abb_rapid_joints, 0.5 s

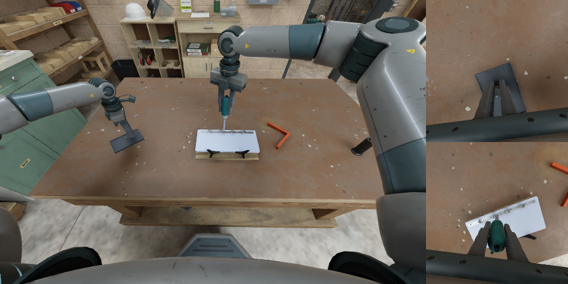R joints 104 18 -102 86 -77 83 -85, 650 -43 184, 0 1 -100, -49 -87 -1, 32. L joints 87 56 -99 85 -91 78 -32, 643 441 28, 0 0 -100, -88 -48 0, 13. Torso joints 626. Base. Camera 133 3 586, 64 1 -77, 2 -100 0
T_ROB_R: MoveAbsJ [103.7,17.7,-101.6,85.6,-76.6,83.2,-84.7], vmax, fine, tool0;
T_ROB_R: g_MoveTo 32.3;
T_ROB_L: MoveAbsJ [86.8,55.6,-99.3,85.1,-90.9,77.7,-31.7], vmax, fine, tool0;
T_ROB_L: g_MoveTo 13.3;
Set_torso [625.9];
Set_base [0.0,0.0,0.0];

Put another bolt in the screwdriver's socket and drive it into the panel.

T_ROB_R: MoveAbsJ [103.1,17.6,-101.8,85.6,-77.1,82.7,-84.5], vmax, fine, tool0;
T_ROB_R: g_MoveTo 0.4;
T_ROB_L: MoveAbsJ [86.3,55.5,-99.4,84.7,-91.0,77.2,-31.0], vmax, fine, tool0;
